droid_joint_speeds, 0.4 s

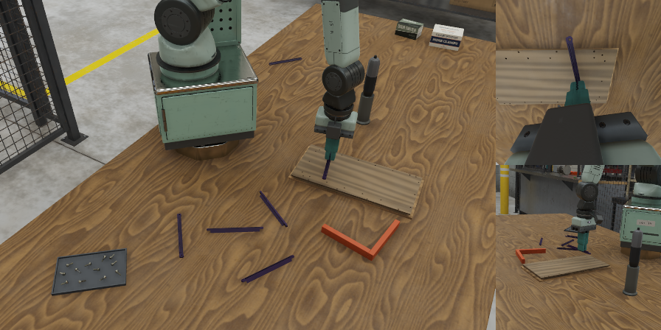R joints -61 47 -8 122 25 13 62, 230 289 74, 0 0 -100, -51 -86 0, 3. Camera 1068 -148 809, -74 19 -65, 24 97 1

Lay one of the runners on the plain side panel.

[-0.31, 0.01, 0.03, 0.15, 0.31, -0.14, 0.40, 1.00]
